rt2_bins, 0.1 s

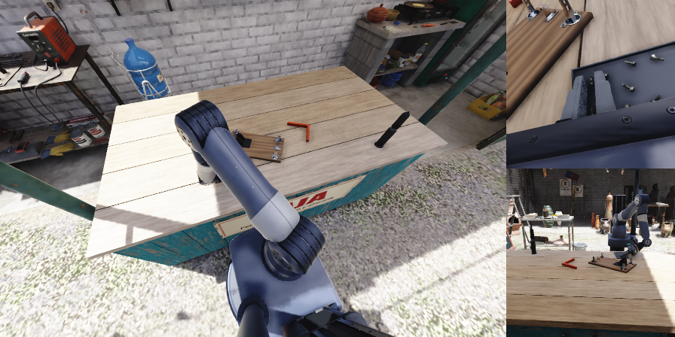R 456 3 777, 16 -88 -45, -98 -18 0, 13. Base. Camera 9 132 1469, 54 -18 -82, -31 -95 0

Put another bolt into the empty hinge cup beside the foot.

0 128 128 128 129 127 128 255 128 128 128
